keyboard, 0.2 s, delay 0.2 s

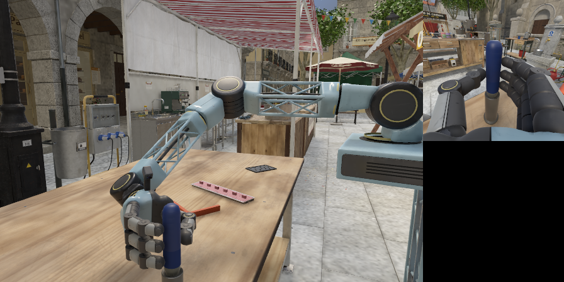R -76 257 472, 49 0 -87, -87 0 -49, 29, tips 0 -28 176, 30 24 178, 0 24 178, -30 25 179. Base. Camera 1177, 0 16 99, 100 0 0

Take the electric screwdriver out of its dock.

> x18 thumb 0 17 -7 index 0 -8 -4 middle 0 -9 -4 ring 0 -9 -4
